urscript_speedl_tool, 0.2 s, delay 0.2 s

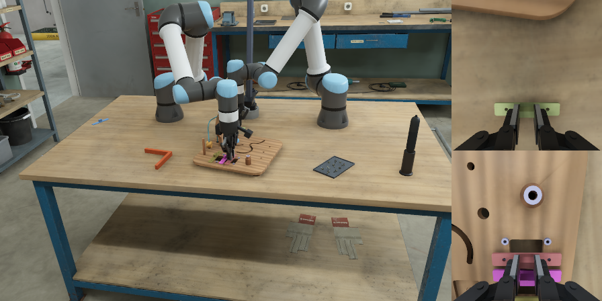R -18 741 1422, 0 100 0, -41 0 -91, 17. L 17 765 1792, -1 100 -5, -95 1 30, 17. Camera 796, -2 46 89, 100 5 0

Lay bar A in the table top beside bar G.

speedl(in_tool([0.000, 0.000, -0.007, 0.00, 0.00, 0.00]), a=5) # right
rq_move(160) # right
speedl(in_tool([0.003, -0.001, -0.056, 0.00, 0.00, 0.00]), a=5) # left
rq_move(225) # left
